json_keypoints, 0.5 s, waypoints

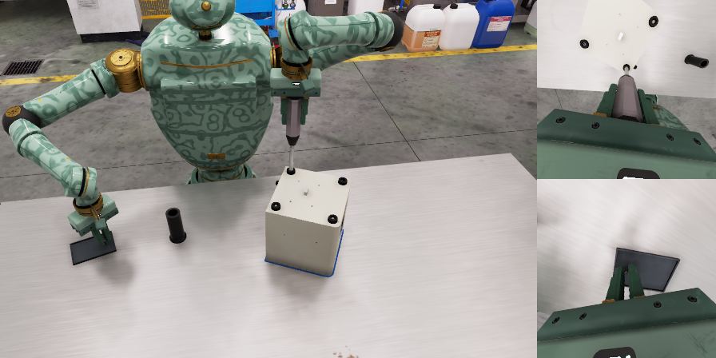R 475 -305 792, 0 0 -100, 70 -71 -1, 9. L 421 214 1121, -1 0 -100, -9 -100 0, 33. Base. Camera 1255 89 1667, -75 6 -66, 8 100 0
{"right": {"points": [475.8, -305.8, 912.3, 465.1, -294.9, 792.3, 485.6, -315.7, 792.2]}, "left": {"points": [422.1, 214.1, 1240.6, 418.3, 187.4, 1120.7, 423.0, 240.6, 1120.6]}, "base": [0.0, 0.0, 0.000]}

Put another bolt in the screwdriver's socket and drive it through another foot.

{"right": {"points": [476.0, -306.0, 912.4, 465.2, -294.9, 792.5, 486.0, -316.0, 792.4]}, "left": {"points": [421.5, 214.2, 1236.9, 418.6, 192.2, 1117.0, 422.4, 235.5, 1116.9]}}
